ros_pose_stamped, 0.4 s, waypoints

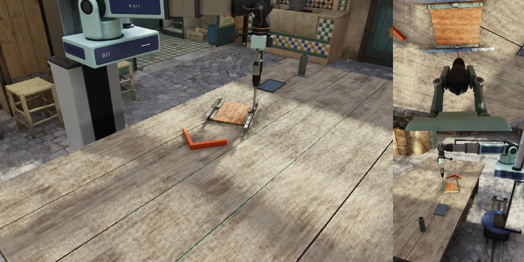R 651 266 205, 0 0 -100, -41 91 0, 37. Base. Camera 1292 -750 610, -60 63 -50, 73 68 0
pose: {position: {x: 0.6512, y: 0.2657, z: 0.2051}, orientation: {x: -0.208, y: 0.978, z: -0.002, w: 0.002}}
gripper: {position: 0.0371}
base: {forward: 0.0000, left: 0.0000, turn_left: 0.000}

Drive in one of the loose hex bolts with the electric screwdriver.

pose: {position: {x: 0.6499, y: 0.2654, z: 0.2032}, orientation: {x: -0.208, y: 0.978, z: -0.002, w: 0.002}}
gripper: {position: 0.0000}
base: {forward: 0.0000, left: -0.0001, turn_left: 0.000}
